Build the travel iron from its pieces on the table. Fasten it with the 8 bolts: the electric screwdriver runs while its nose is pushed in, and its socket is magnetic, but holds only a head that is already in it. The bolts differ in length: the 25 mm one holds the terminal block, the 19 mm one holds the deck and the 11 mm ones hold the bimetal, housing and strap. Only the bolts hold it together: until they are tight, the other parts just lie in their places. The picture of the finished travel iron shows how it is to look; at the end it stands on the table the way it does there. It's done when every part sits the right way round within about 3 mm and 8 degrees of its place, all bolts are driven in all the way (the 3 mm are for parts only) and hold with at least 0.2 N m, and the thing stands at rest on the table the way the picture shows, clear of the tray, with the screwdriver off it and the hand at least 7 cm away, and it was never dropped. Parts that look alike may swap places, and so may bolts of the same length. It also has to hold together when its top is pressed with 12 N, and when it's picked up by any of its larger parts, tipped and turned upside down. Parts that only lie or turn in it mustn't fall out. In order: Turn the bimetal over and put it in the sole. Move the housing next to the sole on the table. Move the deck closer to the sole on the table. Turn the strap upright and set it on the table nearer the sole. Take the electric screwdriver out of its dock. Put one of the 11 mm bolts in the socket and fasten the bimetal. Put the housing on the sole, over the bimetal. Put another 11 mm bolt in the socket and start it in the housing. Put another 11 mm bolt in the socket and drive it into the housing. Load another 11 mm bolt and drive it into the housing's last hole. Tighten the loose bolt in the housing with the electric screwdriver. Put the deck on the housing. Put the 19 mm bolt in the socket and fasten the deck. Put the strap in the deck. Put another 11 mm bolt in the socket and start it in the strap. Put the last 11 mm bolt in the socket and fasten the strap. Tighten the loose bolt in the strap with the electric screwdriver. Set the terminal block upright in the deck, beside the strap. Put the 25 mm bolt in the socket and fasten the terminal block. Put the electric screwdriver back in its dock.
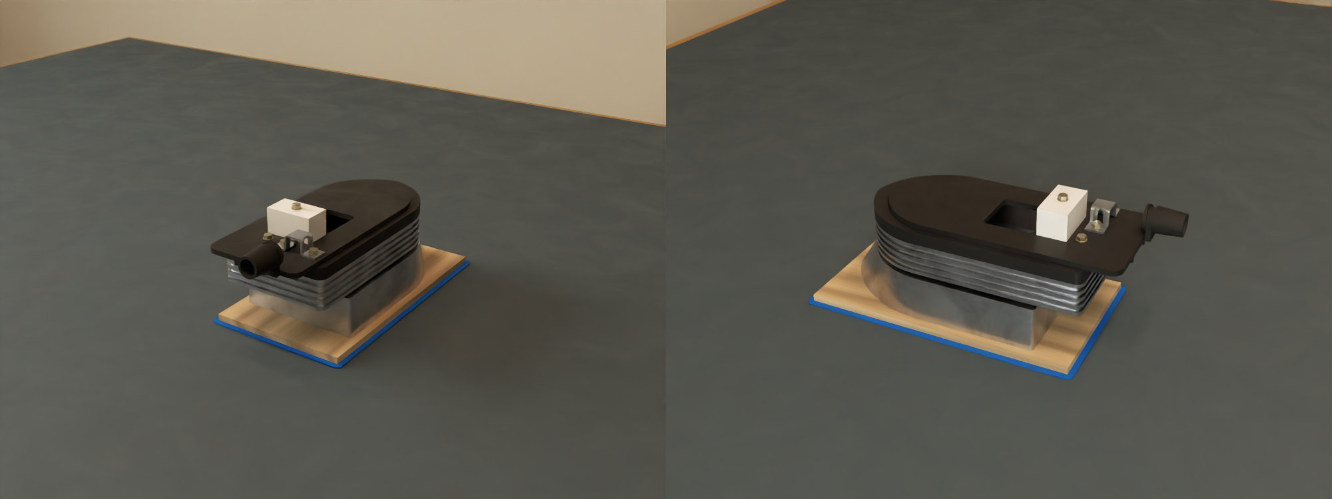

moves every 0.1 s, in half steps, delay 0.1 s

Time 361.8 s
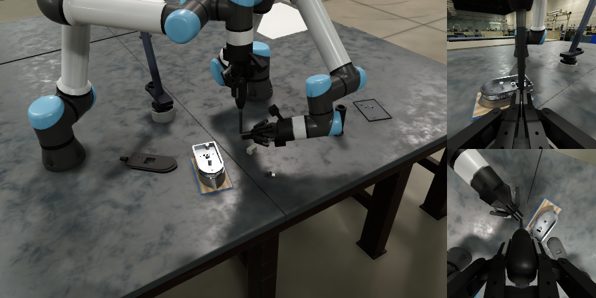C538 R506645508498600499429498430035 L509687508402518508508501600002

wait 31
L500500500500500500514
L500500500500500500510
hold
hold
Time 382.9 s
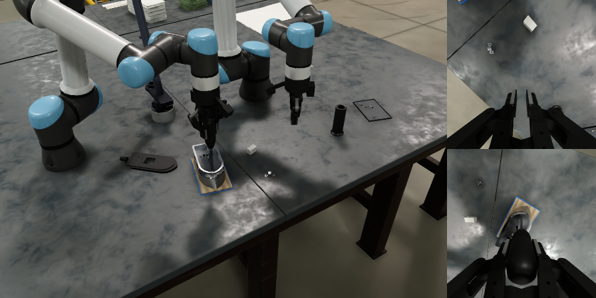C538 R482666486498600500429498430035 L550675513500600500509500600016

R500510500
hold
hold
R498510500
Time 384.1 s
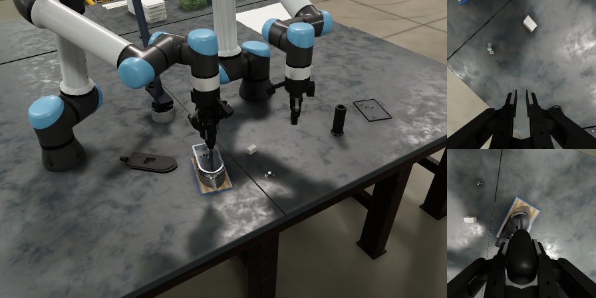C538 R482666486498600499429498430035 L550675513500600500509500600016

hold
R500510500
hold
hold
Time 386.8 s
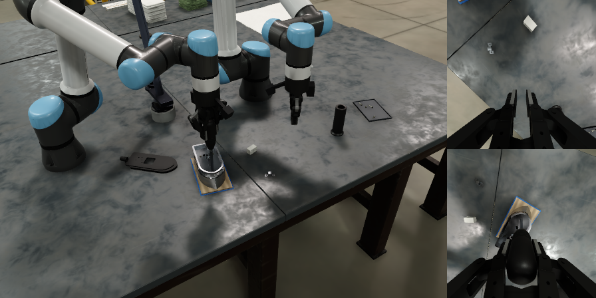C538 R482667486498600500429499430035 L550675513500600500509500600016

hold
hold
hold
hold
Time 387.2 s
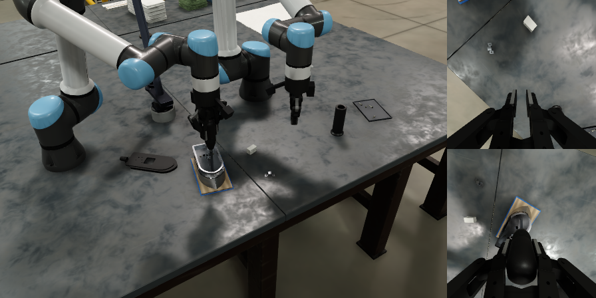C538 R482667486498600500429499430035 L550675513500600500509500600016

hold
hold
hold
hold
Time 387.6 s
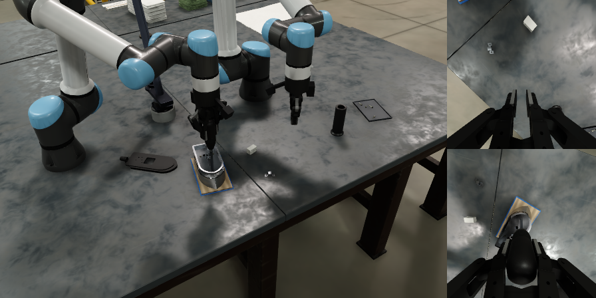C538 R482667486498600500429499430035 L550675513500600500509500600016

hold
hold
hold
hold
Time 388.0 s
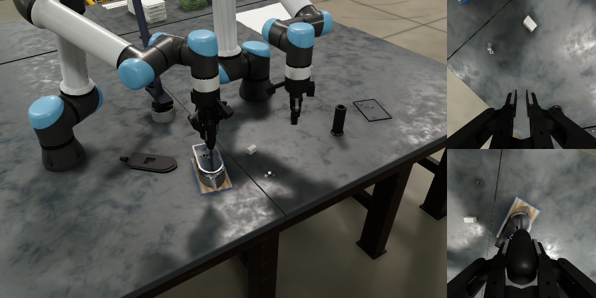C538 R482667486498600500429499430035 L550675513500600500509500600016

hold
hold
hold
hold
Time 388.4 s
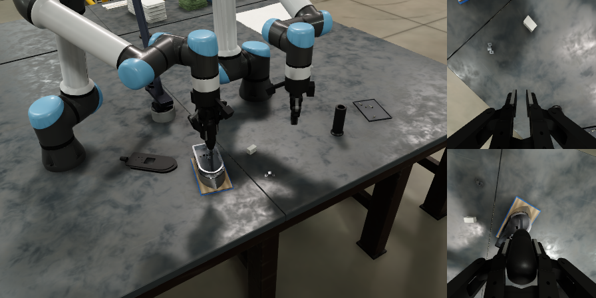C538 R482667486498600500429499430035 L550675513500600500509500600016

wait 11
L498500500
R500500500 L484502498500500502500
R498490500 L464506498501502504505
R500478500 L444508496503502507500
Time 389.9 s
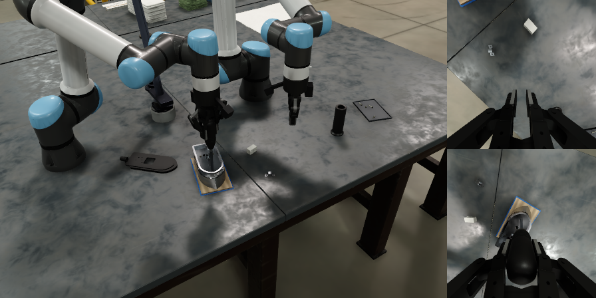C538 R482666486498600500429499430035 L548676513499600500509500600016

R500468498 L430510493502502509500
R490454490 L416512490502504511500
R474450478 L410514488501504513500
R453454463 L406514489503504513500
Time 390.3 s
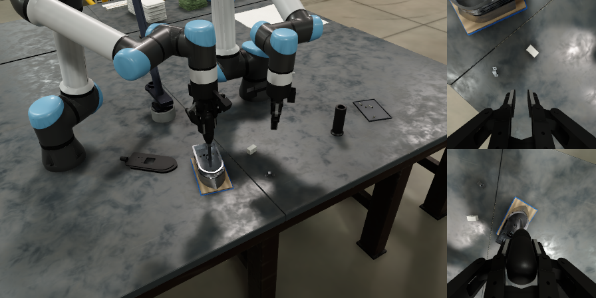C538 R480659484499600499429498430035 L531678511492600502512499599021

R431468450 L402514490503504513505
R422472446 L402514490501504513500
R420470443 L404512491501504515504
R421472441 L404512491501502515500
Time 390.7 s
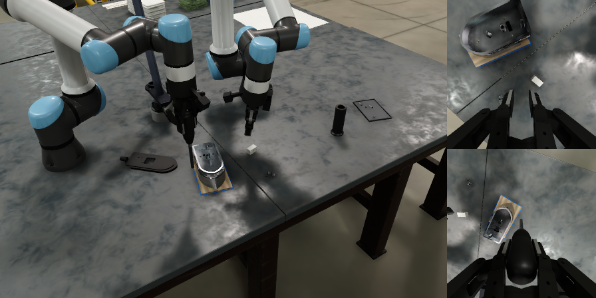C538 R466651473499600500429499430035 L510681509484599504515498599026

R424476438 L402516488501502515500
R426476438 L402516488501504515500
R422472435 L402514488503504515503
R420472435 L402514488501504515500
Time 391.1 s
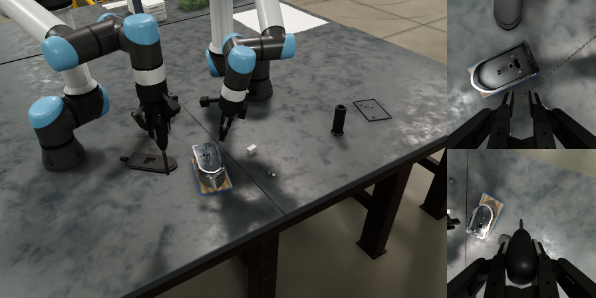C538 R449646460499600500429499430035 L489685507474596507518498598025

R418478435 L403514486501504515505
R425480440 L403514486501502515500
R438482449 L400514488501502515500
R454484459 L400514490501504515500
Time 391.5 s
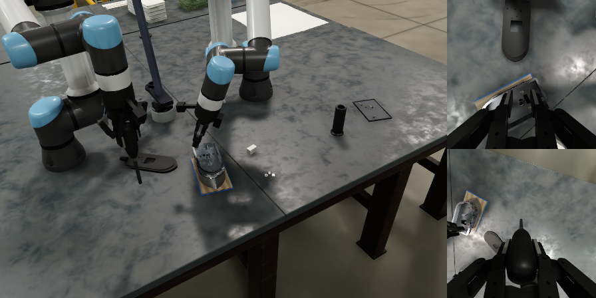C538 R432641446499600500429499430035 L467688504466593509520498598030

R466488470 L403516493501504515503
R481492483 L405514493499502514500
L405514493499502514500
L413518493499502512500
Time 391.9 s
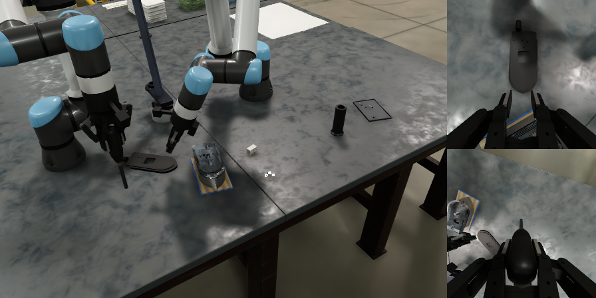C538 R426639441498600500429499430035 L443691502456589511523499597033

L426524492499502512500
R500498500 L444536492
L464546498501500506504
L475544503
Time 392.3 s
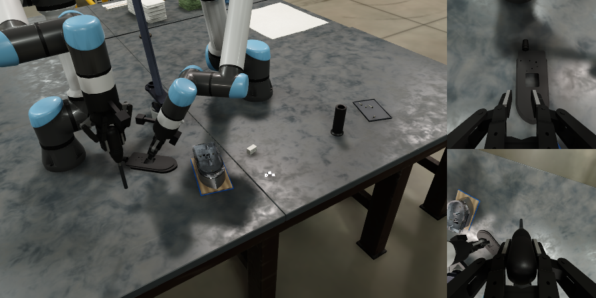C538 R426639441498600500429499430035 L431698501452587512525500597033

L485534503
L493520503
hold
hold
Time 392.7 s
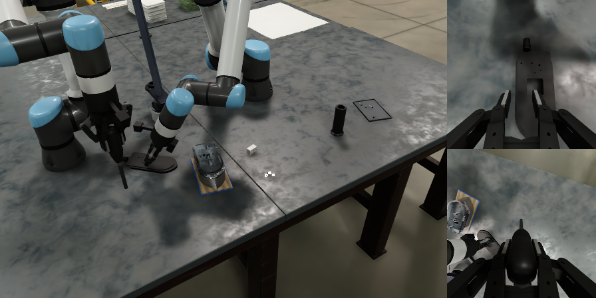C538 R426639441498600500429499430035 L428704502451586512525500597037

hold
L500500500500500500503
L500500500500500500503
L500500500500500500496
hold
